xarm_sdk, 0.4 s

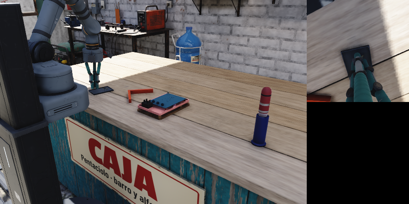R 382 230 795, -3 3 -100, -30 95 4, 12. Base. Camera -362 -892 1242, 67 63 -38, 68 -73 -2
arm.set_servo_cartesian([381.8, 229.9, 794.8, 177.6, -1.0, -162.2])
arm.set_gripper_position(79)
base.move(0.0, 0.0, 0.0)

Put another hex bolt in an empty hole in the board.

arm.set_servo_cartesian([388.2, 208.7, 801.7, 163.9, 1.1, -139.6])
arm.set_gripper_position(46)
